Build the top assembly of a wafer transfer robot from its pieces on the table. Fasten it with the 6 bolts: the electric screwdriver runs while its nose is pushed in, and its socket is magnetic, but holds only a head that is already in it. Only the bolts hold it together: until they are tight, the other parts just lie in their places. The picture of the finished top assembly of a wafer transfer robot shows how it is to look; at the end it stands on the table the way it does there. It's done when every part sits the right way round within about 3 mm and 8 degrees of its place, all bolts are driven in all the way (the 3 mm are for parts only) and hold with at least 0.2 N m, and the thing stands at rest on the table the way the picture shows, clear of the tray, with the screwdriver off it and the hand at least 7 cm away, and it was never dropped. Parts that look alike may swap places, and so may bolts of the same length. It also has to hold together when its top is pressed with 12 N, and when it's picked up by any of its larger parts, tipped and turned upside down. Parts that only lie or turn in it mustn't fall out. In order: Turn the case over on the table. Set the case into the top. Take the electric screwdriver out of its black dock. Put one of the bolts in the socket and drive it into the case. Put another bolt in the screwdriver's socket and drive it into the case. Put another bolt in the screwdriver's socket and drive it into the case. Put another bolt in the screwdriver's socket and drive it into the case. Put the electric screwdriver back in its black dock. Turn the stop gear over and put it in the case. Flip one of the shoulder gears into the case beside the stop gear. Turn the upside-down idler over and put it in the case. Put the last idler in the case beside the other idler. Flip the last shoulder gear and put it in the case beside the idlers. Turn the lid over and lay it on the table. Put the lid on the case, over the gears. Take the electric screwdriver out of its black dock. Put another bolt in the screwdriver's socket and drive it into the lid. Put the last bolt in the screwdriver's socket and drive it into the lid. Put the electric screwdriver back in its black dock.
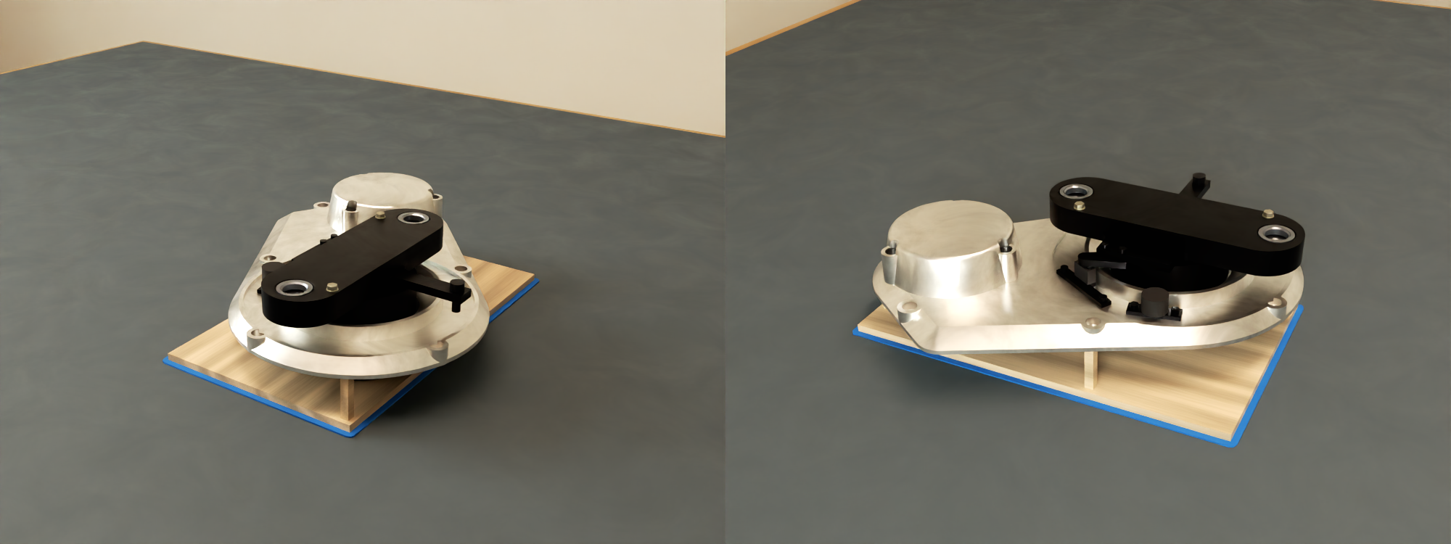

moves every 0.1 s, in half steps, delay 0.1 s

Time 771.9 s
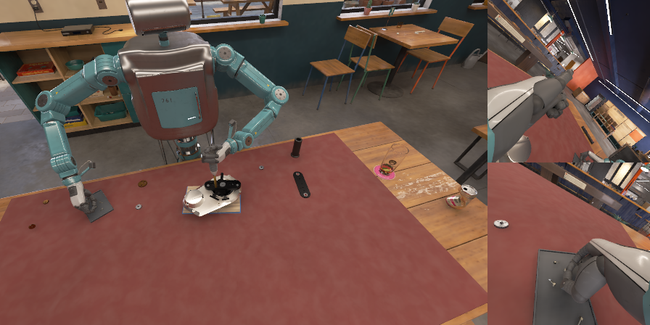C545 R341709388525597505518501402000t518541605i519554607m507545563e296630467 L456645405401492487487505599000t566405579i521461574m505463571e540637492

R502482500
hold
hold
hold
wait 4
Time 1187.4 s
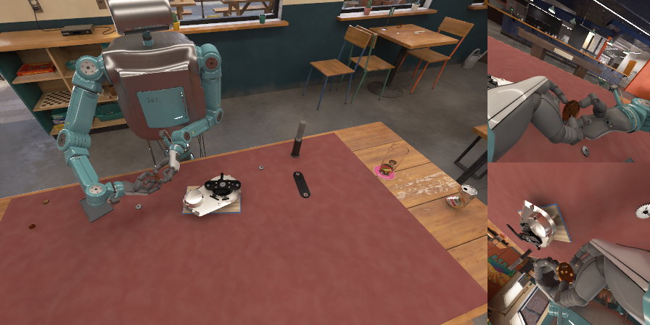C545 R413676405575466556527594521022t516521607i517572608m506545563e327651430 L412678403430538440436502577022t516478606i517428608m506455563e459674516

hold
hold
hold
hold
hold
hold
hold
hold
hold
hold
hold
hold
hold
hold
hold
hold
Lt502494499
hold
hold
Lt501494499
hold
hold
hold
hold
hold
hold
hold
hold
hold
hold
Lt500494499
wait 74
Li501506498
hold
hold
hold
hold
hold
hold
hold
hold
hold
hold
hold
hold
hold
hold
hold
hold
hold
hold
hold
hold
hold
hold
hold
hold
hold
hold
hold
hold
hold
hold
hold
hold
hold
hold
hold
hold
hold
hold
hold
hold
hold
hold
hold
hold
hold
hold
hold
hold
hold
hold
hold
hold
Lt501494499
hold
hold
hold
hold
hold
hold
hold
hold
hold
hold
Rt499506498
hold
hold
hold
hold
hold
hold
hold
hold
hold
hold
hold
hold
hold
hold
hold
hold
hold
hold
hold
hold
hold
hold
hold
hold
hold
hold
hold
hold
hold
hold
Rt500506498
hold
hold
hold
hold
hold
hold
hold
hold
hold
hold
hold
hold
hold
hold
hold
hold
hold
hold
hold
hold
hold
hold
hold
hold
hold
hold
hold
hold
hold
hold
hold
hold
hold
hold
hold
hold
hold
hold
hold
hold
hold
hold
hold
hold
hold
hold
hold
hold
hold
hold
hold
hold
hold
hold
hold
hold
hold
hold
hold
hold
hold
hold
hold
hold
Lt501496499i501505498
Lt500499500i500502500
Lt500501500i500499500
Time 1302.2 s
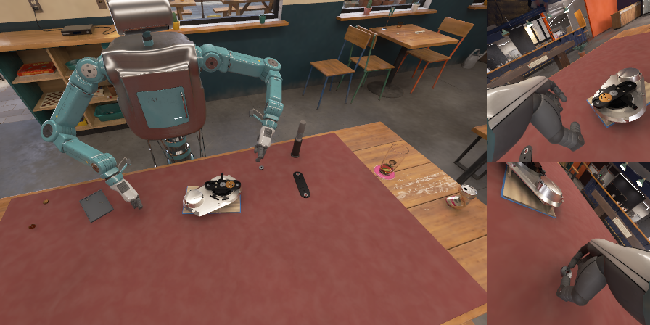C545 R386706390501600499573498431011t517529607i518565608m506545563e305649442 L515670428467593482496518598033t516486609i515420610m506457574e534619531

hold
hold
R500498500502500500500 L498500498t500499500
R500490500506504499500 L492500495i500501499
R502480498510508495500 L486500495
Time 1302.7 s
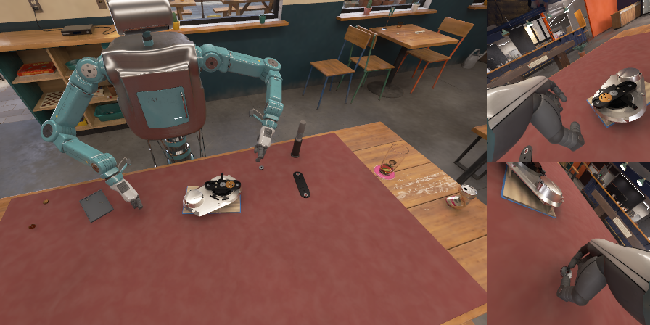C545 R386706390501600499573499431011t517529607i518565607m506545563e305649442 L515670427467593482496518598033t516486609i515420610m506457574e534619531

R504476496517512491500 L481500492500502504500t500497500i500502500m500500499
R504480496523516490500 L475502488499504506500t500496499i500504500m500500497
R506482497527518488500 L469502483497504508500t500495499i500505500
R506482497529520488500 L465502485499504510500t500497499i500503499m500500497
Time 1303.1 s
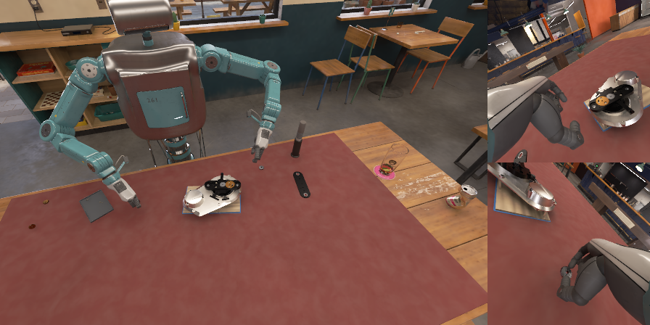C545 R387702390507599511567504426011t517529607i518565607m506545563e306648440 L511670426465592482497518598029t516483609i516422610m506457573e533623529

R508484497529520486500 L461500483499506510500t500497499i500503499m500500497
R508484497529522486500 L456500480499506512500t501498498i501502497m500500497
R508486497531522489500 L454502480497506512500t500503499i500497498m500500504
R510484499529520486500 L454502480497506514500i500497499
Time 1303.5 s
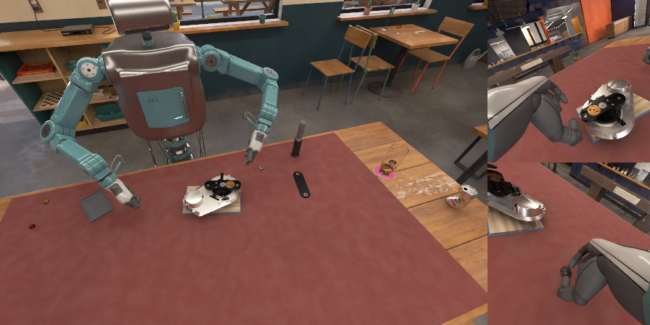C545 R389698390519594530556515418011t516529607i518565607m506545563e308648438 L502670422457589483500519598023t516479607i516427608m506457569e531630525

R510486499529520486500 L456500480499506514500
R510488499529520488500 L456500478499506514500t500501500
R510488499529520488500 L456502478497508512500
R510488501529520486500 L456504480497508512500
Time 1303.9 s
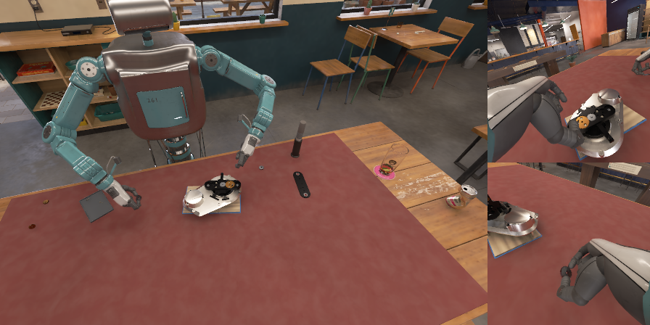C545 R392695390532583545545528415011t516529607i518565607m506545563e310648437 L492670418448584484502520598028t516483607i516424607m506457574e528637520

R510488499529522486500 L456502480499506512500t500498500i500502500m500500499
R512488499529522486500t501506498 L454502480499506514500t500499500i500500501m500500501
R512488499529520488500 L454502480499506514500t500497500i500502500m500500499
R512490501529520488500 L454502480499506512500t500496499i500503499m500500497
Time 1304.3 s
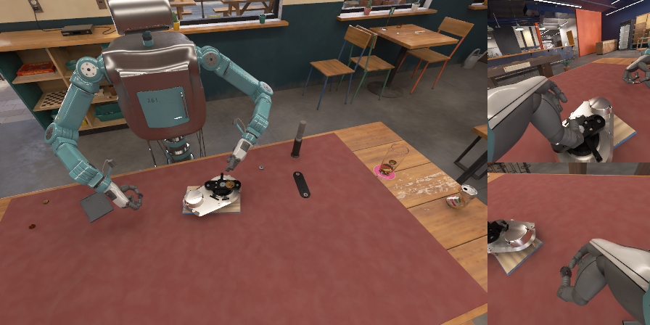C545 R395692391548568555535543417011t516529607i518565607m506545563e312649437 L482671413440579486506522597026t516482607i516425607m506457574e524643514

R510490501529520486500 L456502480497506512500i501504499
R510490503529520486500 L455502482497506512500t500501500i500500501m500500501
R512490503529520486500 L455502482499506512500t501502501i500499501m500500503
R514490501529522486500 L453502482499506514500t501501501
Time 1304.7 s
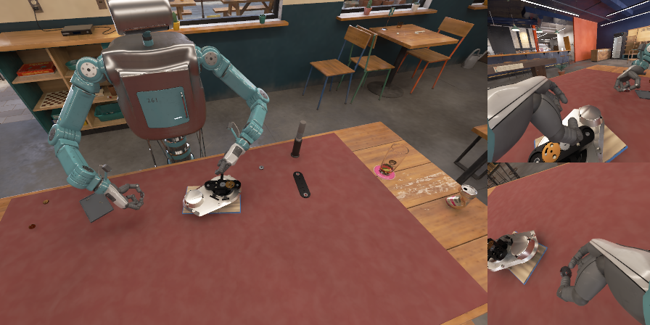C545 R398689391562550560528558423011t517529607i518565607m506545563e314651437 L472671409432573488508524597022t516479606i517427607m506457571e519649509

R514492501529522488500 L453502482499506514500
R514492503529520488500 L453502482497508512500i500501500
R514492503529520486500 L454502480497508512500
R516492503529520486500 L454502480499506512500t500499500
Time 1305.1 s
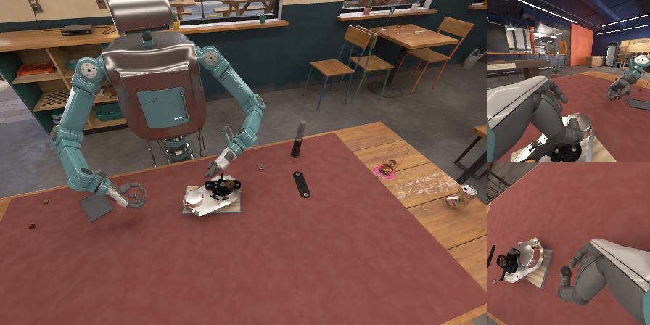C545 R401686392575531559523571433011t517529607i518565607m506545563e315653439 L462671405425566491511526596023t517480607i517426608m506457574e513653503

R514490503529520486500 L454502480499506512500i500501500
R516490505531520487500t502506497 L456504480499506514500
R516490505529522488500 L454506480497506514500
R516490503529522488500 L454506480497506512500
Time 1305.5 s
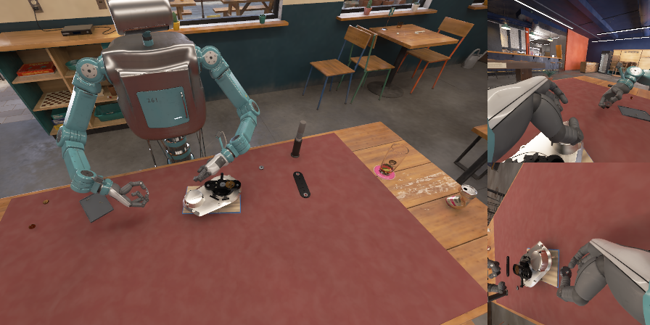C545 R405683392585511551521582447011t517529607i518565607m506545563e316656441 L452672401419558494513528595022t517479607i517428608m506457574e507657497

R514492503529520486500 L454506480499506512500
R514494505529520486500t500506498 L451506482499506512500
R516494505529520486500 L452506480499506512500
R517492508529520486500 L452504480499506512500
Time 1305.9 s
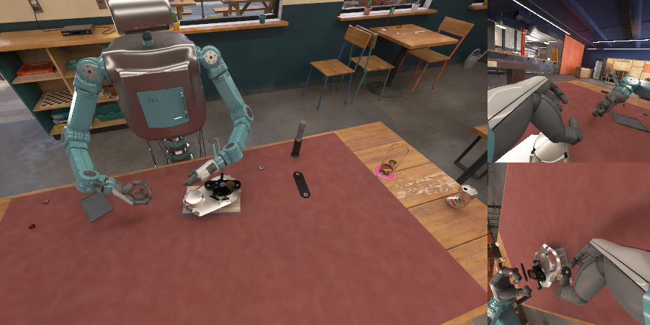C545 R408681392592493538522590463011t518529607i518565607m506545563e317658445 L442673397414551497515530594022t517479607i517428608m506457574e499661491

R518490506529522486500 L453504482499506512500
R520492506529522488500 L455506486497506512500
R520492506529520488500 L461506491497504510500
R520492506529520486500 L465506491499504510500
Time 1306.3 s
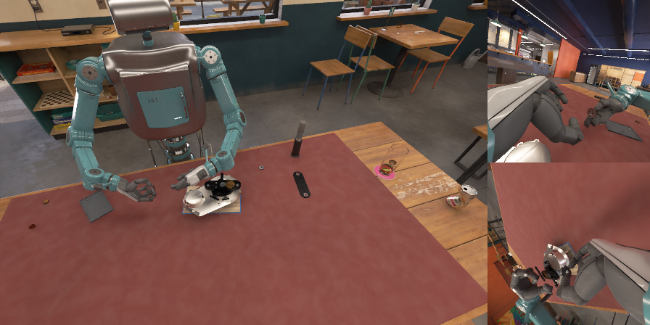C545 R412678393596478520526594479011t517529607i518565607m506545563e318662450 L431674393410543501516533593022t517479607i517428608m506457574e490663485

R518492506527518488500 L470506493499504508500
R516494505525516490500 L474506494499504506500
R512496503519514492500 L480504496500502504500
R510496503513510493500e499502508 L484502497500502504500
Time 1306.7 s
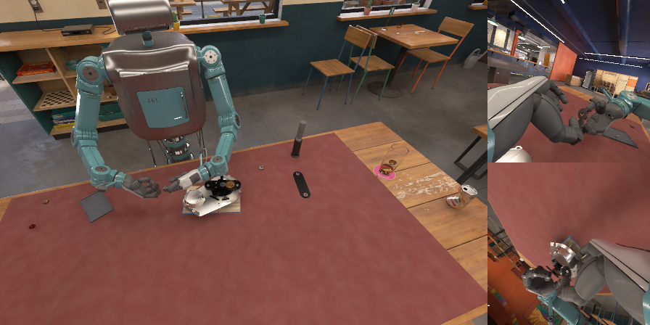C545 R416676393595468502532595494011t517529607i518565607m506545563e320664454 L425675392407537503517535592022t517479607i517428608m506457574e484663482

R506498501506506497500
R502500500
hold
hold
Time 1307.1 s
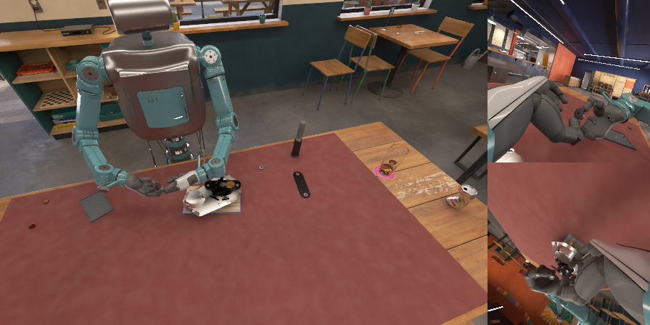C545 R418676393594466495534594498011t517529607i518565607m506545563e320664455 L423675392407535504518535592022t517479607i517428608m506457574e482663481

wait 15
Rt500506497
hold
hold
hold
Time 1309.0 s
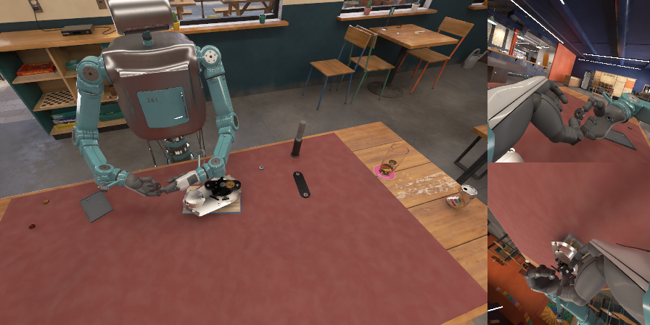C545 R418676393594466495534594498011t517529607i518565607m506545563e320664455 L423675392407536504517535592022t517479607i517428608m506457574e482663481

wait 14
Rt501506498
hold
hold
hold
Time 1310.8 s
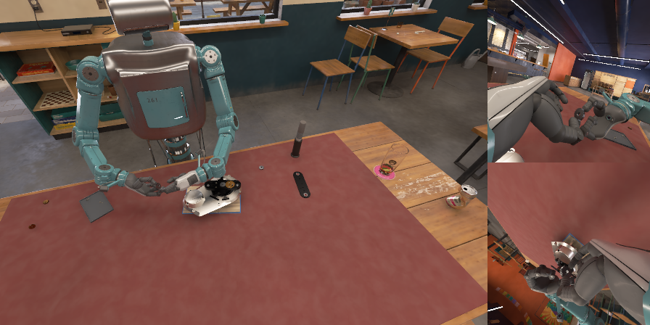C545 R418676393594466495534594498011t517529607i518565607m506545563e320664455 L423675392407536504517535592022t517479607i517428608m506457574e482663481

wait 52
L496502500
L480508500500500502500
L466512501
L464512503500498502500
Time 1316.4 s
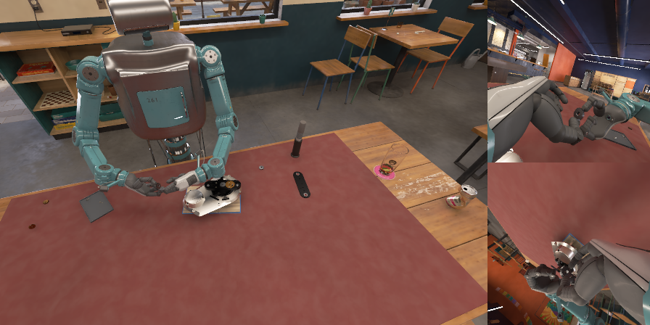C545 R418676393594466495534594498011t517529607i518565607m506545563e320664455 L421676392406535504517535592022t517479607i517428608m506457574e481664481

L474508502
L486504501
hold
hold
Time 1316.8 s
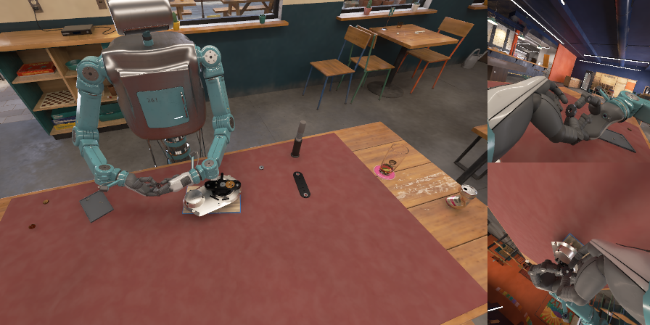C545 R418676393594466495534594498011t517529607i518565607m506545563e320664455 L415677392406534503516535592022t517479607i517428608m506457574e477665481

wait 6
Lt500498500
Lt500498499i500503499m500500499
Lt500497499m500500497
Li500503499
Li500502500m500500497
Lt500498500i500502500m500500497
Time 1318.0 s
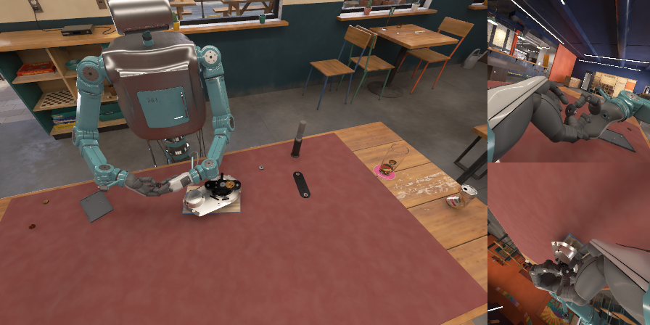C545 R418676393594466495534594498011t517529607i518565607m506545563e320664455 L415677392406534503516535592017t517476606i517431607m506457572e477665481

Lm500500497
Lt500498500i500502500m500500497
Li500502500
Lt500498500i500502500m500499498
Li500502500
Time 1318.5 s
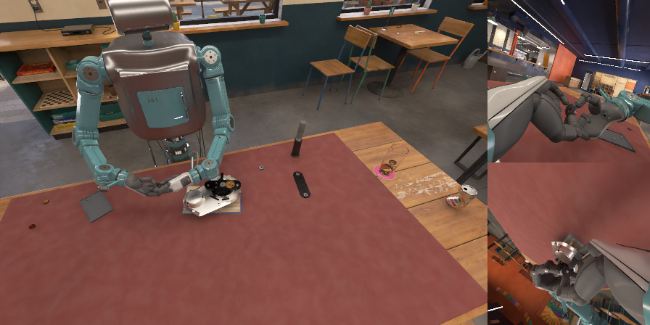C545 R418676393594466495534594498011t517529607i518565607m506545563e320664455 L415677392406534503516535592014t517473606i517434607m506456567e477665481

Lt500498500i500502500
hold
Lt501498499i500502499
Lt501497499
Ri501495498
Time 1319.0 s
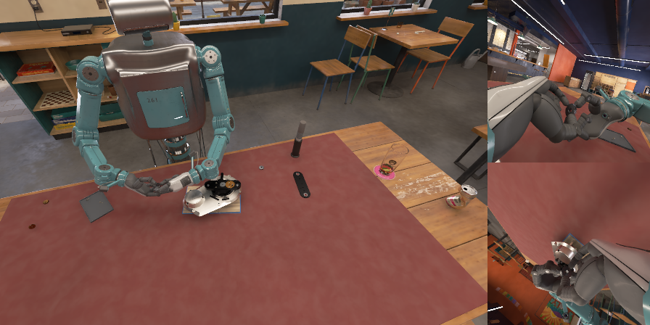C545 R417676393594466495534594498011t517529607i518565607m506545563e320664455 L415677392406534503516535592012t517472606i518435607m506456566e477665481

Li500502500
hold
hold
hold
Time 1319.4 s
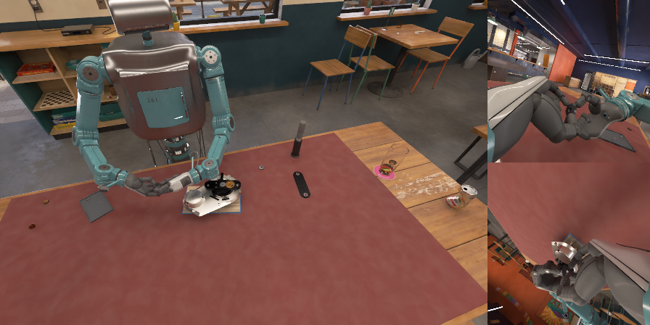C545 R417676393594466495534594498011t517529607i518565607m506545563e320664455 L415677392406534503516535592011t517471606i518435607m506456566e477665481

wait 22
Li501503499
Lt500499500
hold
hold
hold
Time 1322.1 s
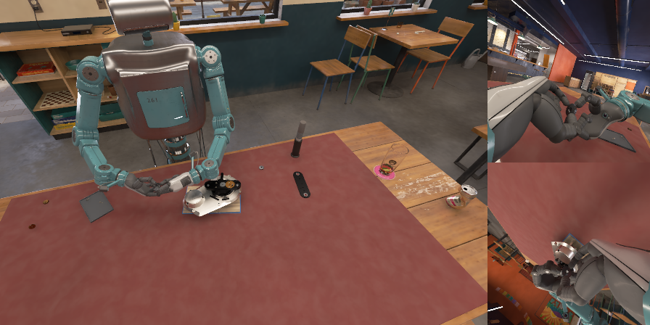C545 R417676393594466495534594498011t517529607i518565607m506545563e320664455 L415677392406534503516535592011t517471606i518435607m506456566e477665481

Lt500498499
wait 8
Rt501507497
hold
hold
hold
L498500500
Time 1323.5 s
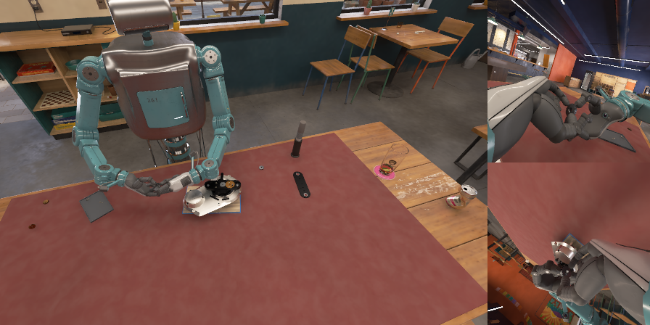C545 R417676393594466495534594498011t517529607i518565607m506545563e320664455 L415677392406534503516535592011t517471606i518435607m506456566e477665481

hold
Rt501506497
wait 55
Lt500499500
hold
hold
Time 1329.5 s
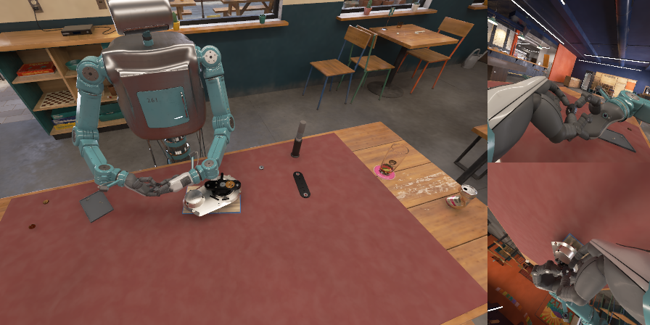C545 R417676393594466495534594498011t517529606i518565607m506545563e320664455 L415677392406534503516535592011t517471606i518435607m506456566e477665481

hold
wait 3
Rt500506498
hold
hold
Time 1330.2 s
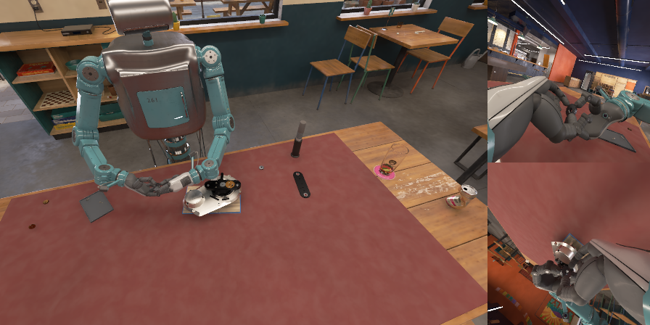C545 R417676393594466495534594498011t517529606i518565607m506545563e320664455 L415677392406534503516535592011t517472607i518436607m506456566e477665481

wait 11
Lt501498499
Rt501506498 Lt501496498i500505498m500500499
Lt501495498m500500498
Lt501494498i501506497m500500497
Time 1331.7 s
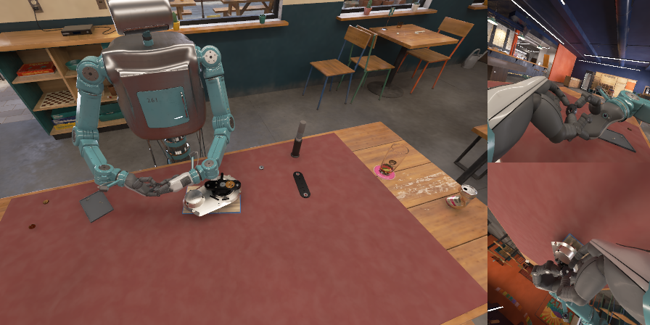C545 R417676393594466495534594498011t517529607i518565607m506545563e320664455 L415677392406534503516535592011t517471607i518436607m506456566e477665481

hold
hold
hold
hold
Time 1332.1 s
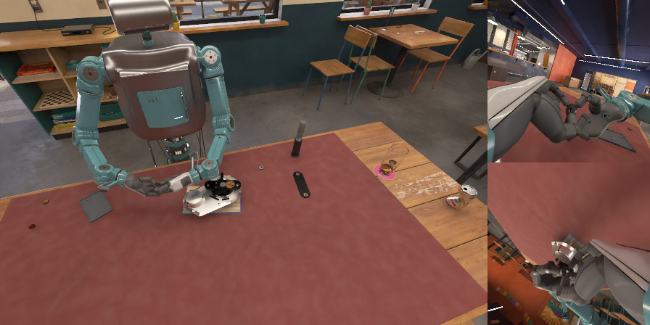C545 R417676393594466495534594498011t517529607i518565607m506545563e320664455 L415677392406534503516535592011t517471607i518436607m506456563e477665481

Lm500499499
hold
Li501506498
hold
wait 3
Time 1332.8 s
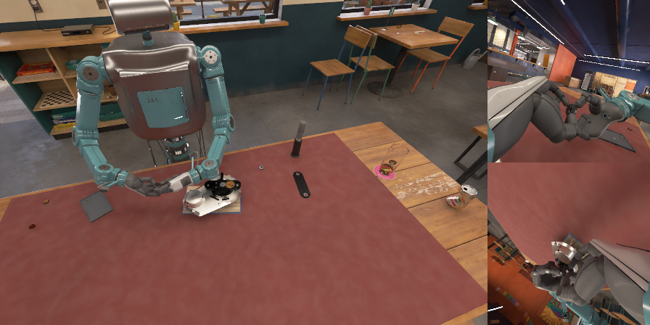C545 R417676393594466495534594498011t517529607i518565607m506545563e320664455 L415677392406534503516535592012t517471607i518436607m506455563e477665481

Rt500502499i500498499
Rt500499500i500501500
hold
Rt500498500i500502500
Rt500497501i500503500
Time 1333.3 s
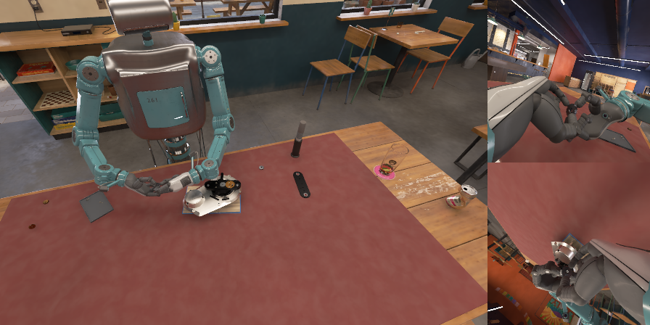C545 R417676393594466495534594498012t517528607i518565607m506545563e320664455 L415677392406534503516535592011t517472607i518436607m506455563e477665481

Rt500497501
Rt500497500
Ri500501500m500499502
Rt499497499i499504500m500499505
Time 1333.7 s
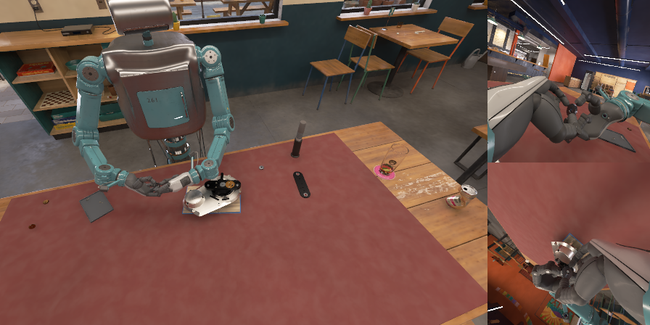C545 R418676393594466495534594498017t517525607i518568607m506545563e320664455 L415677392406534503516535592011t517472607i518436607m506455563e477665481

Rm500500506
Rm500500506
Rm500500506 Li501505498
R494502499m500499505
